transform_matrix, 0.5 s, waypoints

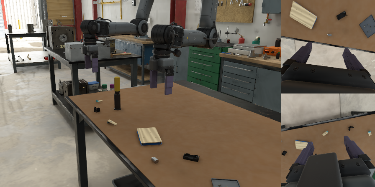R 511 -85 319, 0 0 -100, 1 -100 0, 94. L 388 382 312, 0 0 -100, 0 100 0, 94. Base. Camera 944 1218 594, -47 -84 -29, -87 49 1
right matrix: 1.000 0.007 -0.002 0.511 0.007 -1.000 -0.003 -0.085 -0.002 0.003 -1.000 0.319; gripper: 0.094
left matrix: -1.000 -0.001 0.001 0.388 -0.001 1.000 0.000 0.382 -0.001 0.000 -1.000 0.312; gripper: 0.094
base: 0.000 0.000 0.000

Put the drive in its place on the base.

right matrix: 1.000 0.007 -0.002 0.511 0.007 -1.000 -0.003 -0.085 -0.002 0.003 -1.000 0.204
left matrix: -1.000 -0.001 0.001 0.387 -0.001 1.000 0.000 0.382 -0.001 0.000 -1.000 0.197
